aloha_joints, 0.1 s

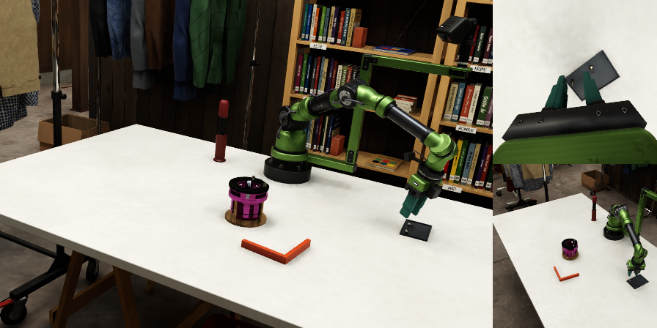R joints -55 57 22 57 -49 103 -22, 209 464 67, -12 -24 -96, -90 43 1, 32. Camera 1676 620 633, -86 -40 -32, -45 89 9
[-0.961, 0.999, 0.388, 0.989, -0.851, 1.790, -0.388, 0.34]

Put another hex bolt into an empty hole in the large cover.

[-0.973, 1.002, 0.417, 0.990, -0.932, 1.804, -0.561, 0.34]
